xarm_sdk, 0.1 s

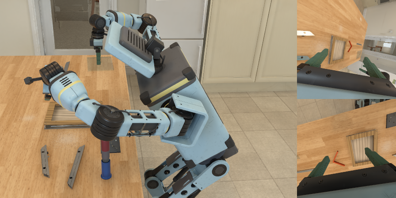R 398 -419 304, 0 0 -100, 0 100 0, 110. L 609 27 363, 23 -76 -61, -6 -64 77, 110. Base. Camera 358 1402 1043, -12 -87 -48, -99 12 4
right.set_servo_cartesian([398.2, -418.8, 303.7, 179.9, 0.1, -179.9])
right.set_gripper_position(850)
left.set_servo_cartesian([609.2, 27.1, 363.4, 128.5, -10.9, 8.4])
left.set_gripper_position(850)
base.move(0.0, 0.0, 0.0)

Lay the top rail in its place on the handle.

right.set_servo_cartesian([398.2, -419.0, 303.2, 179.9, 0.0, -180.0])
left.set_servo_cartesian([621.4, 88.9, 339.0, 139.6, -13.2, 6.0])
